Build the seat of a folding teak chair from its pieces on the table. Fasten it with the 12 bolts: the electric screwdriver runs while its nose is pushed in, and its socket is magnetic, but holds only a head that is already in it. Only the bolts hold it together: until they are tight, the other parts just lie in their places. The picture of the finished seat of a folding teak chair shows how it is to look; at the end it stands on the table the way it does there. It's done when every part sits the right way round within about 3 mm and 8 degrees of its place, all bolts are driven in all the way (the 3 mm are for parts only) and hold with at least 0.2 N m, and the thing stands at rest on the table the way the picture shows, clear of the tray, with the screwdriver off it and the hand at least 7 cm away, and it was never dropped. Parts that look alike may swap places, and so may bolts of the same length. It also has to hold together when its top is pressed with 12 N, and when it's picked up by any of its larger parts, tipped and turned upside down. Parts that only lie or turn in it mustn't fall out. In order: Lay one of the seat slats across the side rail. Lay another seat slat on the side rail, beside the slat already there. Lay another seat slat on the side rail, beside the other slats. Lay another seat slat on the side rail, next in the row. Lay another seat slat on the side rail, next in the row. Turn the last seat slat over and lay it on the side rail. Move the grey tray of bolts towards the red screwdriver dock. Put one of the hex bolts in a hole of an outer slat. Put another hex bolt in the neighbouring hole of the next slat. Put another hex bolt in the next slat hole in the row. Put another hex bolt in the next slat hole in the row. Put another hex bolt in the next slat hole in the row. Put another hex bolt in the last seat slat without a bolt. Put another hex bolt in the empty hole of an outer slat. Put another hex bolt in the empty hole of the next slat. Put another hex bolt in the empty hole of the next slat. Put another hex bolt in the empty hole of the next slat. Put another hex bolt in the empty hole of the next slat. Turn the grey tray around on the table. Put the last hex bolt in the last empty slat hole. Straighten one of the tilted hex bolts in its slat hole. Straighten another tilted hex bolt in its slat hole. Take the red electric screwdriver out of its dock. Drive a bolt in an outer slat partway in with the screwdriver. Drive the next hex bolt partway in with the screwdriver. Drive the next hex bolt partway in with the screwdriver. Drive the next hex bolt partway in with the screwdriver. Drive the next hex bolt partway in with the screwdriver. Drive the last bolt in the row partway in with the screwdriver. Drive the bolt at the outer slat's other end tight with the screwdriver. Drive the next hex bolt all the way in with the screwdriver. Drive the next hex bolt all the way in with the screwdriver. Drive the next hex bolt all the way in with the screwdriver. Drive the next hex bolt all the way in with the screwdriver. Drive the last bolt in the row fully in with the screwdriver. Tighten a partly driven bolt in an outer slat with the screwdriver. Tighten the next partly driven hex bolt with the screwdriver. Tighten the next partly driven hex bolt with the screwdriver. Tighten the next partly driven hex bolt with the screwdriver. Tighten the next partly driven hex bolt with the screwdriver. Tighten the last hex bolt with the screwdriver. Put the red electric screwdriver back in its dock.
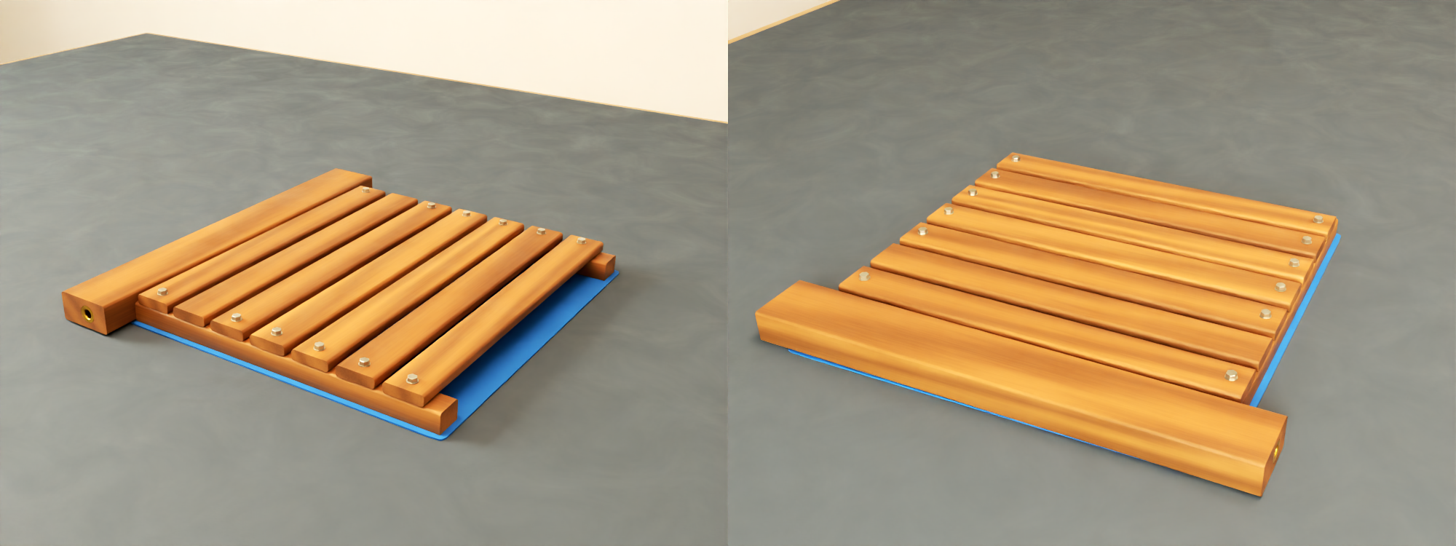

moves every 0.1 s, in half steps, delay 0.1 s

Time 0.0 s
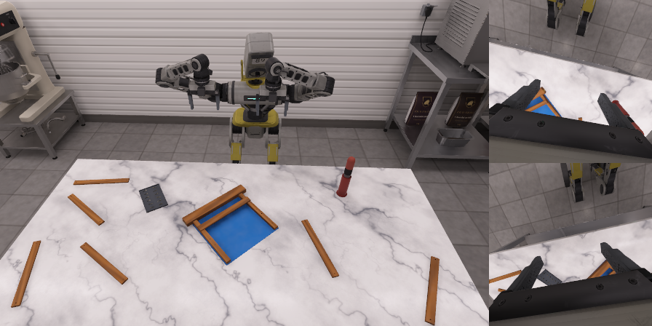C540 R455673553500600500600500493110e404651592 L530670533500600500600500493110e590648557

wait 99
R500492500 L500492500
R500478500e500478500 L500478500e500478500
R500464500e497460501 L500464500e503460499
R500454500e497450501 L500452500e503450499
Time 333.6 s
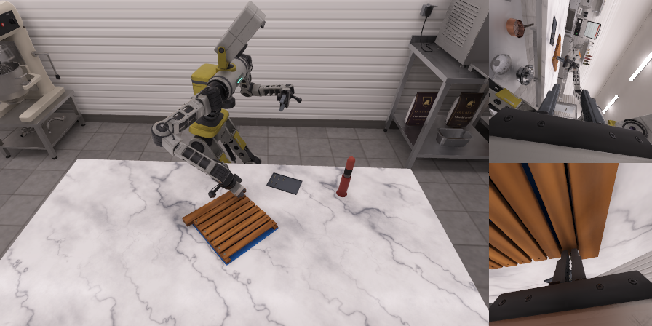C540 R496737476536588532434500575006e418668496 L552709618467499406500400501040e506723701

hold
hold
hold
hold
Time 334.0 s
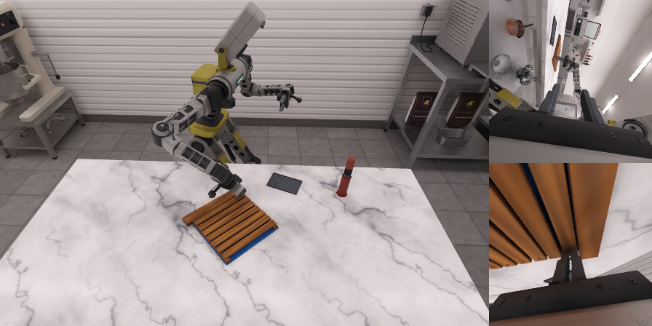C540 R496737476536588531434500575006e418668496 L552709618467499406500400501040e506723701

hold
R500500500500500500514
R500500500500500500509
hold
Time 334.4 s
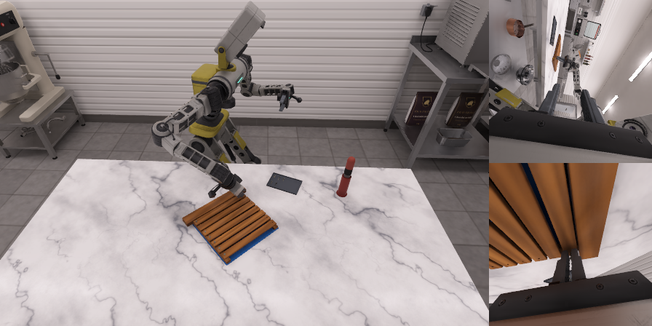C540 R496737476536588531434500575006e418668496 L552709618467499406500400501040e506723701

hold
hold
hold
R500494500
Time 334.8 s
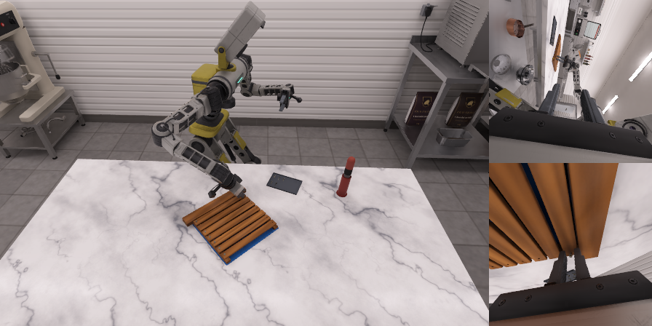C540 R496737476536588531434500575015e418668496 L552709618467499406500400501040e506723701

R502478501500498500500
R504468502497492501500
R510472508491474507500
R515482515485456511500
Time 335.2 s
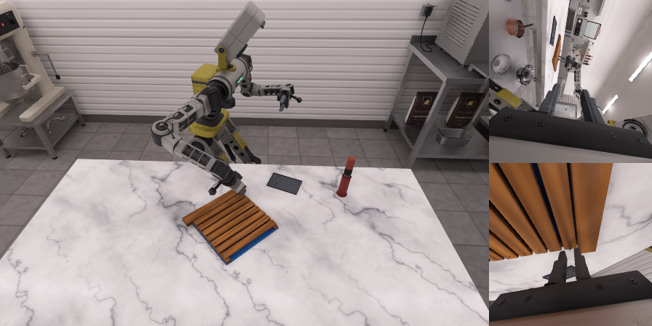C540 R496732476534589532430501572015e417667496 L552709618467499406500400501040e506723701

R517494516480446511500
R515502515480442511500
R515502515479442509500
R516502513478442506504
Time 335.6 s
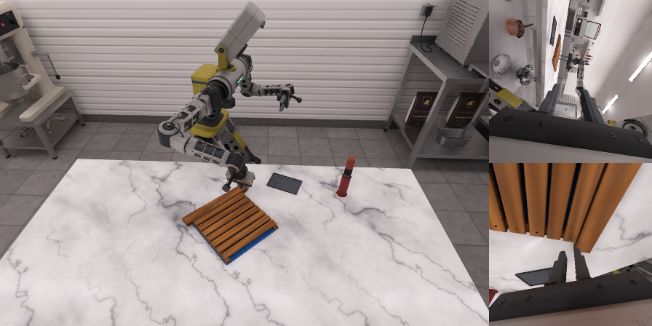C540 R500731480513595528407502537015e426664491 L552709618467499406500400501040e506723701

R518504514476440505500
R521504513475440503510
R521502513477442499500
R522502514477442497500
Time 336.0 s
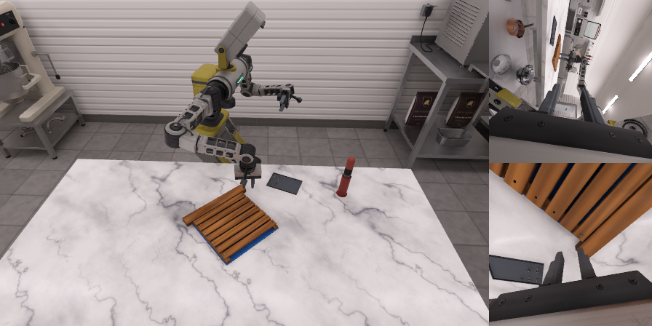C540 R504732483501599513400502492026e433663487 L552709618467499406500400501040e506723701

R525502513477442493500
R526502511478442491500
R526502511479442487500
R529502514480442485500
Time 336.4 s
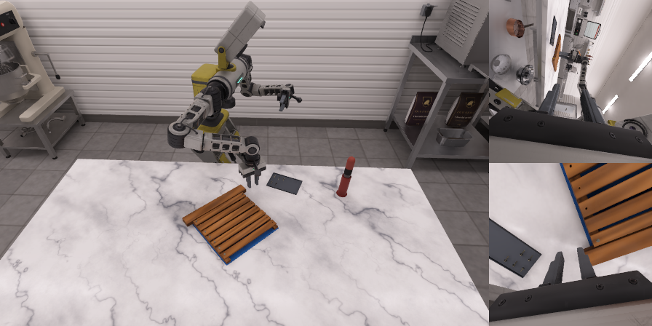C540 R509732485504600496414502449026e436662486 L552709618467499406500400501040e506723701

R528502516483442484500
R528502516485442483500
R530502517487442479500e482508508
R528500520488442478500 Le500496500
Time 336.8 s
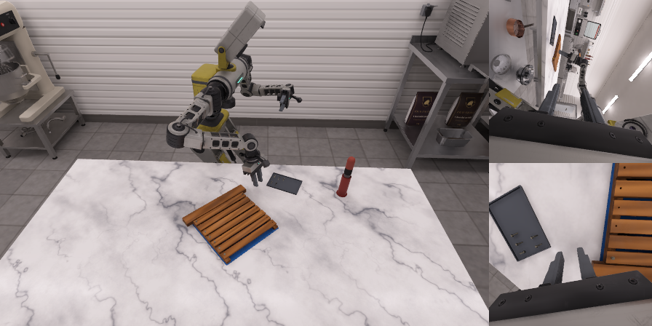C540 R516733489521597489446502416026e435662486 L552709618467499406500400501040e506723701

R530498521492442477500e478506510
R530498521495442476500 Le498496499
R529500523497442477500e484508508
R528498527499442476500 Le498494499
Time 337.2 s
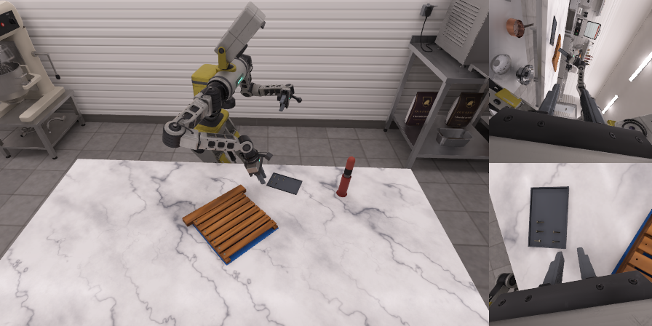C540 R522732494541591497488502401026e431663488 L552709618467499406500400501040e507723701

R527500529502442475500e494506504
R525500528504440476500
R524500530507440477500
R524498530509440478500
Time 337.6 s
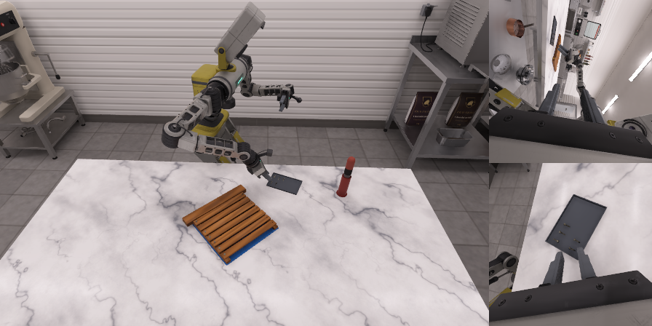C540 R528732500554582520532502405026e430664488 L552709618467499406500400501040e507724701

R522500531511440479500
R520500530515440480500
R518496529517440481500e568492478
R517498527516444483500
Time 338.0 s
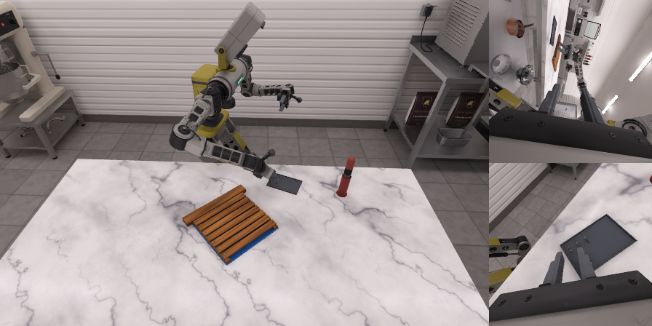C540 R533733506549570551571503429026e439664485 L552709618467499406500400501040e507723701

R514508523512454486500
R510518517511466489500
R505524509507482494500
R501526503
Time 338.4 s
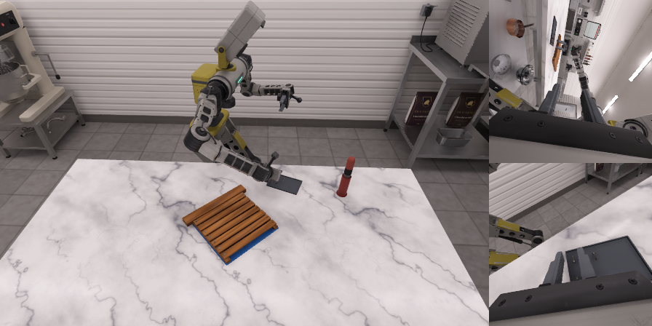C540 R536735510536560571589500455026e454664482 L552709618467499406500400501040e506723701

R500516500
hold
hold
hold
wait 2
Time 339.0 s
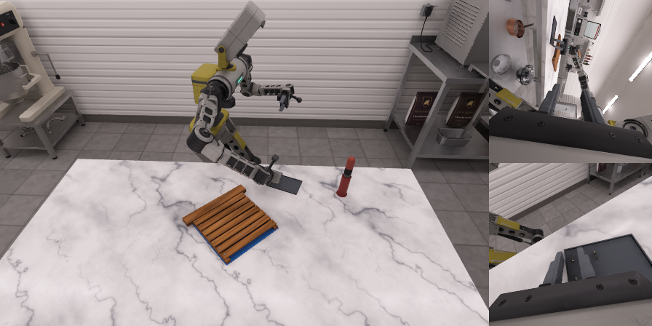C540 R536738510536560571589500455026e457665481 L552709618467499406500400501040e506723701

hold
R500500500500498500495
R500502500500494500500
R500504500500490500490
R500506500500484500500e529498499
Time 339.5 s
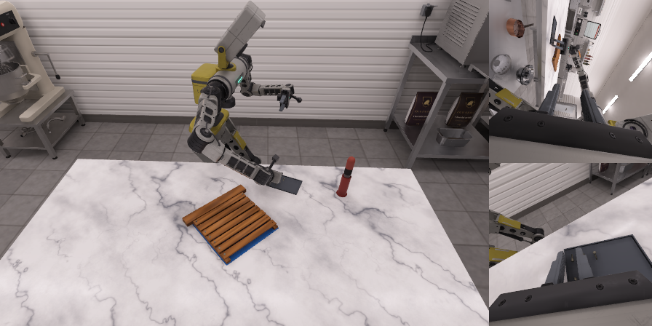C540 R536738510534560572591500458011e458665481 L552709618467499406500400501040e506723701

R502506501500480500500
R503506499500482500500
R500508500500488500500
R500506500500492500500
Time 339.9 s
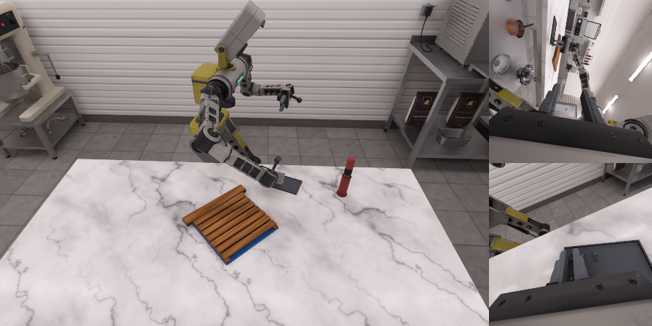C540 R536739510524560576595500470011e464665481 L552709618467499406500400501040e506722701

R500506500500496500503
R502506501500494500500
R502502501500490500495
R503500499500488500500
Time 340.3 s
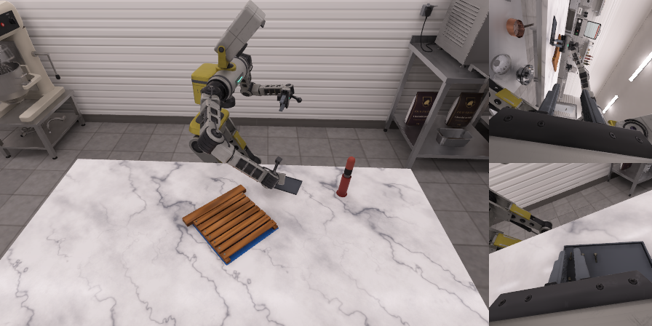C540 R536741510520560577597500475014e467666481 L552709618467499406500400501040e506722701

R503500499500486500500
R503502499500486500500
R504502500498488499500
R502500501
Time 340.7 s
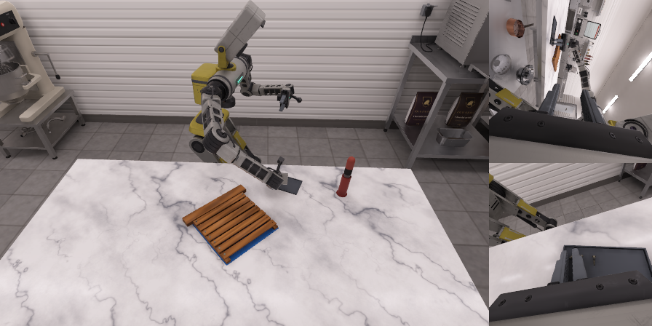C540 R537741510512560579599500485009e472667482 L552709618467499406500400501040e506722701

R500498500500498500500
hold
hold
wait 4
R502500501500506500500
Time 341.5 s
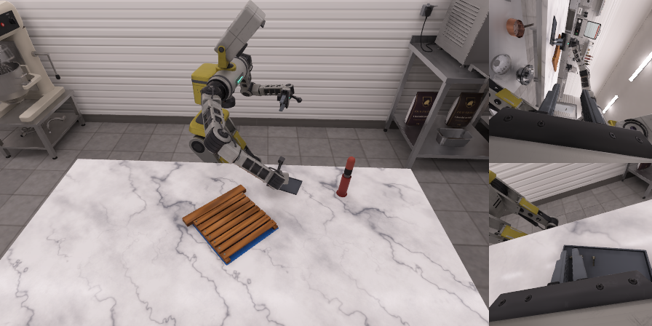C540 R537741510511560579599500487009e473667482 L552709618467499406500400501040e506722701

R501500503500512500500
R499502502500520500500
R502502501500526500500
R502502501500530500500
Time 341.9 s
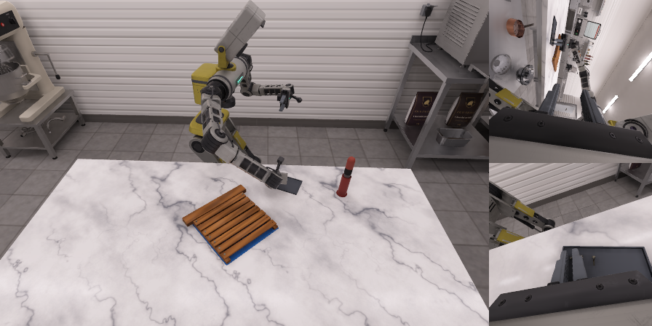C540 R537741510518560578598500478009e470667482 L552709618467499406500400501040e506722701

R502500501500532500500
R503500499500532500500
R503500499500530500500
R500502500500526500500
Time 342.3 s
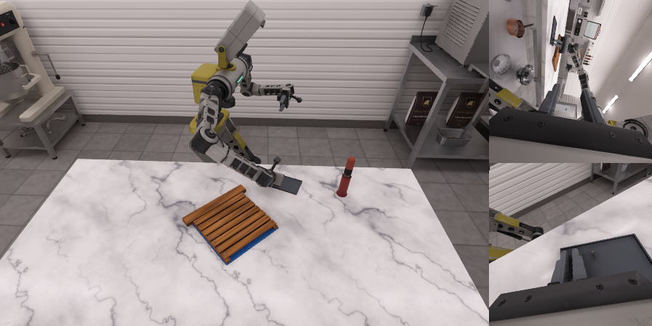C540 R538741511535560572590500456009e460666481 L552709618467499406500400501040e506722701

R500502500500520500500
R500502500500512500500
R500504500
hold
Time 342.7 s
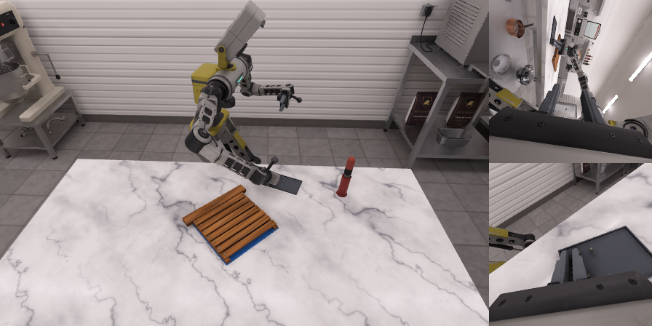C540 R538741511546560565582500442009e455665482 L552709618467499406500400501040e506722701

hold
R500502500500500500491
hold
hold
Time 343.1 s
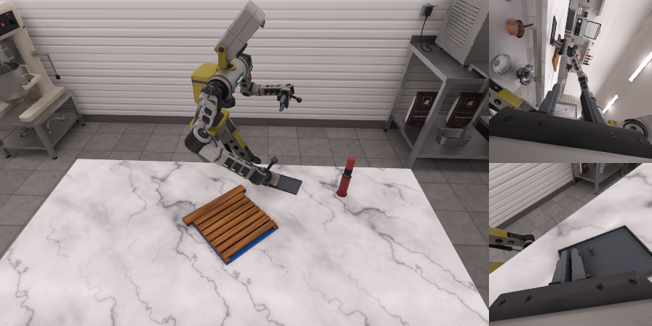C540 R538742510546560565582500442006e455665482 L552709618467499406500400501040e506722701

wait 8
R500502500500500500514
R500502500500500500506
hold
hold
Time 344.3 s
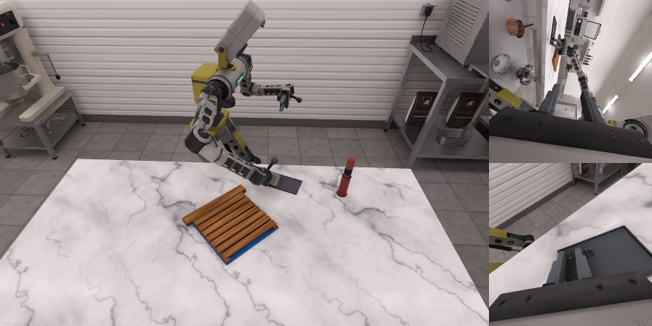C540 R538742510546560565582500442011e455665482 L552709618467499406500400501040e506722701

R500494500
R500480500
R500458500
R497442501
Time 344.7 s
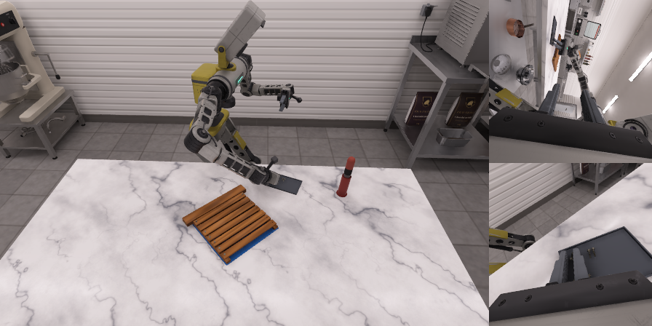C540 R538740510546560565582500442012e454665482 L552709618467499406500400501040e506722701

R500442500
R502456501
R502474501
R500488500
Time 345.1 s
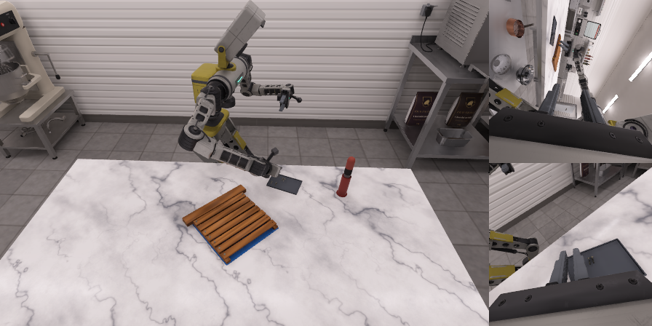C540 R538728511546560565581500442012e448663482 L552709618467499406500400501040e506722701

hold
hold
hold
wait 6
R500500500500500500506
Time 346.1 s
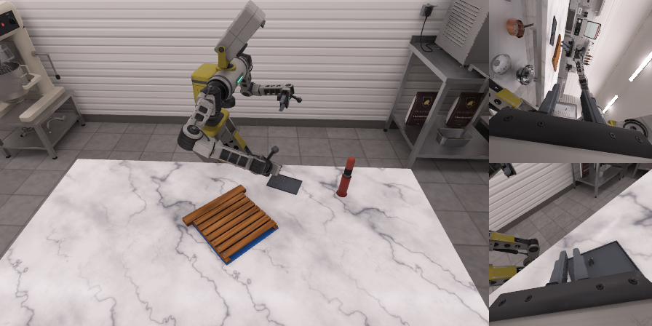C540 R538727510546560565582500442012e448663483 L552709618467499406500400501040e506722701

R500506500500508500500
R501516498500520500513
R502528496500528500500
R502538496500530500500
